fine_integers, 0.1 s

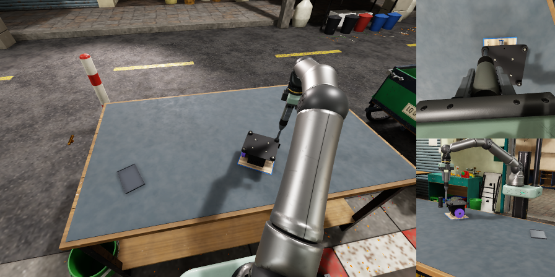R 631 -340 284, 1 1 -100, -87 50 -1, 36. Base. Camera 12 136 841, 69 -13 -71, -18 -98 0
63148,-33951,28401,-15643,27109,-13,3582,0,0,0

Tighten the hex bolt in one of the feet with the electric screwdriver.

63148,-33945,27944,-15663,27131,-25,2597,0,0,0
